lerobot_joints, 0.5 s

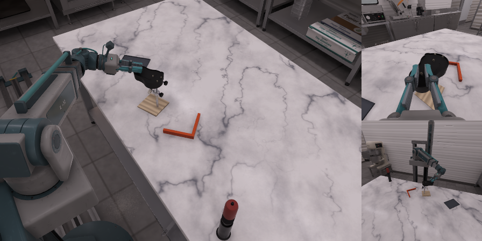R joints -57 72 49 49 -78 -84 -72, 528 332 198, 84 -49 -24, -51 -86 -2, 13. Torso joints 691. Base. Camera 136 -548 972, 37 54 -76, 82 -57 0
{"j1.pos": -57.2, "j2.pos": 72.3, "j3.pos": 48.6, "j4.pos": 48.6, "j5.pos": -77.7, "j6.pos": -83.9, "j7.pos": -71.8, "grip.pos": 14, "t1.pos": 691.4, "forward.pos": 0.0, "left.pos": 0.0, "turn_left.pos": 0.0}

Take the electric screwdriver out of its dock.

{"j1.pos": -53.5, "j2.pos": 75.7, "j3.pos": 37.5, "j4.pos": 37.5, "j5.pos": -72.9, "j6.pos": -84.9, "j7.pos": -72.6, "grip.pos": 27, "t1.pos": 691.4, "forward.pos": 0.0, "left.pos": 0.1, "turn_left.pos": 0.0}
